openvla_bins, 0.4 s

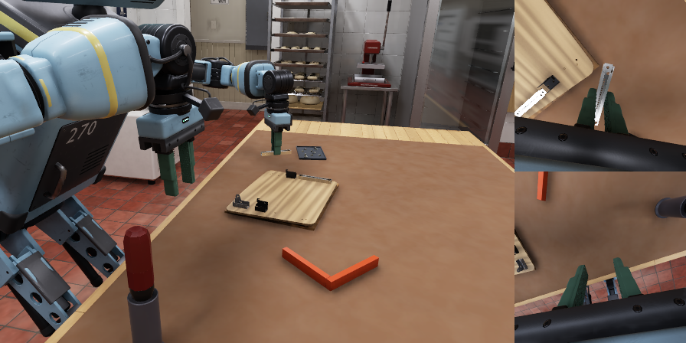R -127 17 631, 3 91 40, -38 39 -84, 40. L 59 -67 1198, -1 94 34, -28 -33 90, 13. Base. Camera 426, 2 -94 -35

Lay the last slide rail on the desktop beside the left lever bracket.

117 135 112 118 98 125 92 132 152 57 128 162 141 24 128 128 128
